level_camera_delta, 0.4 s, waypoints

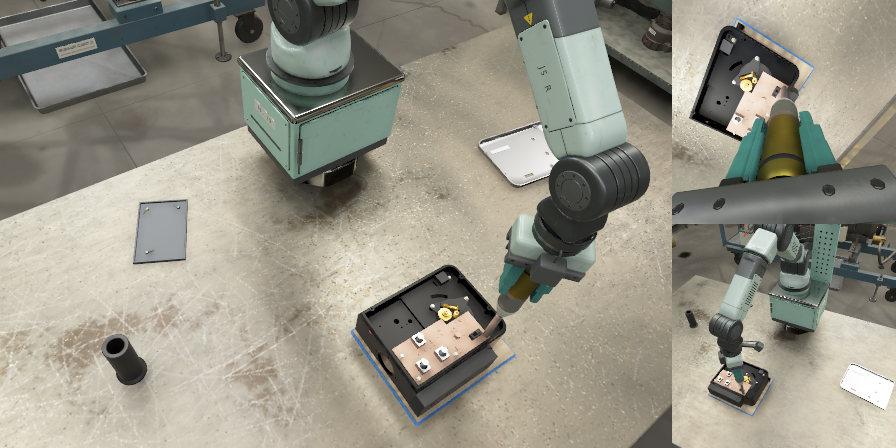R 309 598 357, 0 100 0, 96 0 -27, 33. Camera 829, 6 80 60, 100 -8 0

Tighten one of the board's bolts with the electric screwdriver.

R500503500499500499490
